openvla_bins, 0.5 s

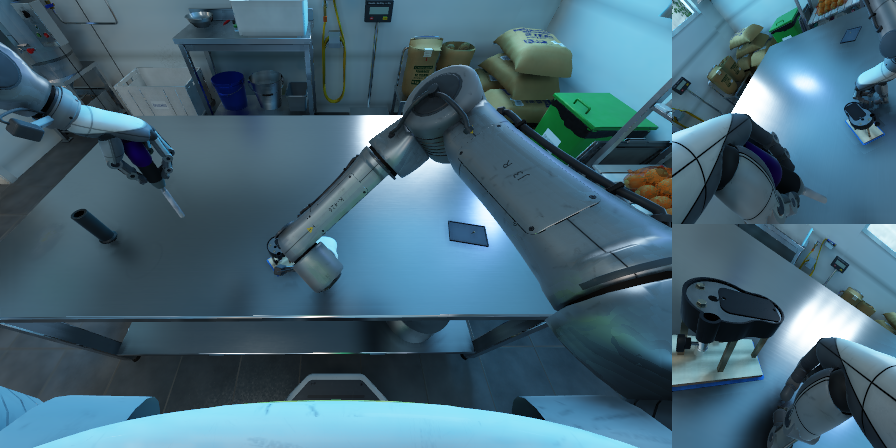R -48 117 716, -5 59 81, 11 -80 59, 3, tips 17 37 123, 19 65 124, 7 47 80, -11 44 71. L -381 -102 515, -9 66 75, -70 49 -52, 21, tips 16 -33 132, 26 -71 134, 7 -70 134, -11 -46 60. Base. Head 0 52. Camera 641, 0 -61 -79

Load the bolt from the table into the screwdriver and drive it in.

128 128 128 128 128 128 1 129 137 126 130 120 126 128 128 123 128 128 124 128 128 128 128 128 128 15 128 128 128 128 128 128 128 128 128 128 128 128 128 128 128 128 128
